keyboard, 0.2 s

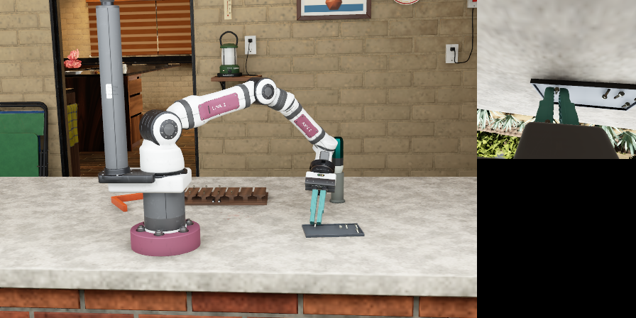R 194 465 1613, -19 70 -68, 98 7 -21, 6. Camera 487, 0 18 98, 100 2 0

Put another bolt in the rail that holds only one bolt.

> a7 r19 w11 i3 q1 x6
